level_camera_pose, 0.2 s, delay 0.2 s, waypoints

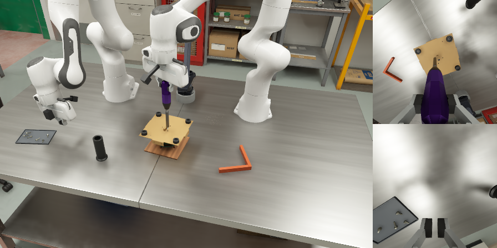R -532 802 1061, 16 98 -8, 83 -18 -53, 8. L -74 583 999, 0 100 0, -74 0 67, 34. Camera 1653, 0 61 80, 100 -1 0
R367700515516598492583482447008 L481646500500600500426500567034

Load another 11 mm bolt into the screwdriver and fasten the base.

R352706515500600500599500486009 L481645500500600500426500567000
